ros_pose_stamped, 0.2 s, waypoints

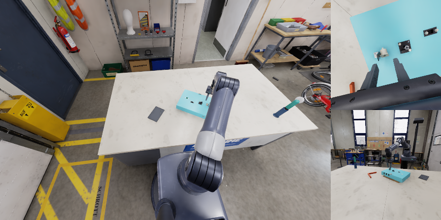R 607 -301 117, -11 7 -99, 52 86 1, 38. Base. Head -6 54. Camera 15 145 843, 58 -6 -81, -10 -99 0
pose: {position: {x: 0.6075, y: -0.3012, z: 0.1174}, orientation: {x: -0.267, y: -0.962, z: -0.020, w: 0.062}}
gripper: {position: 0.0377}
base: {forward: 0.0000, left: 0.0000, turn_left: 0.000}
head: {pan: -0.103, tilt: 0.941}

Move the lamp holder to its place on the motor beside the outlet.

pose: {position: {x: 0.6076, y: -0.3003, z: 0.1138}, orientation: {x: -0.270, y: -0.961, z: -0.019, w: 0.061}}
base: {forward: 0.0001, left: -0.0007, turn_left: 0.000}
head: {pan: -0.110, tilt: 0.938}
